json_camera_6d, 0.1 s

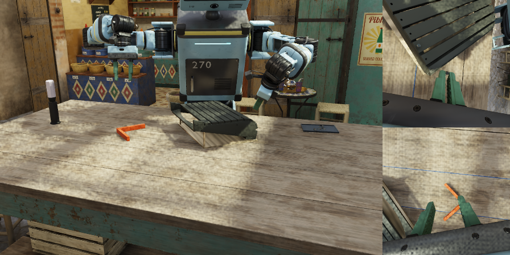R -270 -198 1371, 0 100 6, -100 0 1, 44. L 260 -86 1362, -22 61 76, 40 -65 64, 6. Base. Camera 498, -1 -95 -32
{"right": {"position": [-0.270, -0.198, 1.371], "rotation": [-0.011, 0.058, -0.998, -1.000, 0.003, 0.011], "gripper": 0.044}, "left": {"position": [0.260, -0.086, 1.362], "rotation": [-0.888, -0.448, 0.103, 0.403, -0.650, 0.644], "gripper": 0.006}, "base": [0.000, 0.000, 0.000]}

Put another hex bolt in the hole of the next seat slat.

{"right": {"position": [-0.270, -0.198, 1.371], "rotation": [-0.011, 0.058, -0.998, -1.000, 0.004, 0.011], "gripper": 0.044}, "left": {"position": [0.242, -0.084, 1.355], "rotation": [-0.820, -0.531, 0.213, 0.533, -0.575, 0.621], "gripper": 0.000}, "base": [0.000, 0.000, 0.000]}
